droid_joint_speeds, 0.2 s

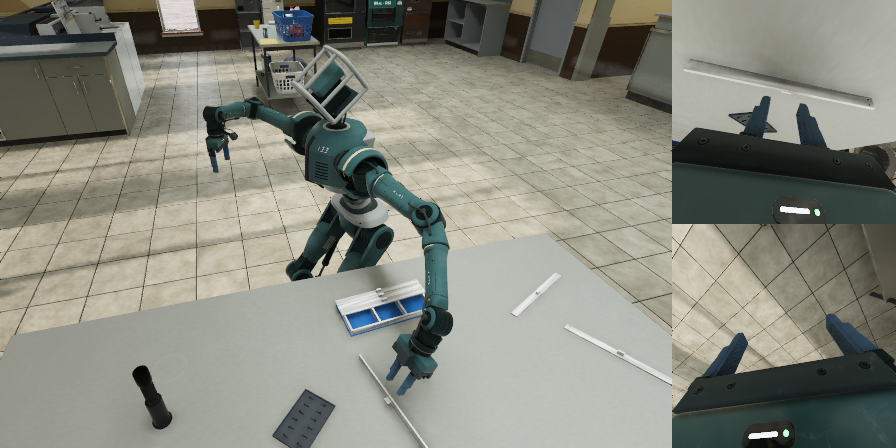R joints 108 72 -91 113 -78 102 -97, 390 -336 261, 1 0 -100, 64 77 0, 110. L joints 76 94 -109 48 -36 53 110, 309 764 68, 49 -2 -87, 5 100 0, 38. Torso joints 350. Base. Camera 760 1209 999, -42 -70 -57, -86 52 0

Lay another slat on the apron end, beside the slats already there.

[0.00, 0.00, 0.00, 0.00, 0.00, 0.00, 0.00, 0.00, -0.02, -0.06, -0.03, -0.11, 0.11, 0.00, 0.01, 0.66, 0.000, 0.000, 0.000, 0.00]
